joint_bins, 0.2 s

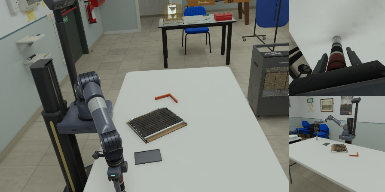R joints 63 66 39 0 75 -65, 346 -569 166, -1 0 -100, -2 100 0, 56. Torso joints 531. Base. Camera 599 -1308 986, -13 87 -48, 99 9 -10

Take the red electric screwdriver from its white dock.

128 129 128 128 128 128 36 128 128 128 128
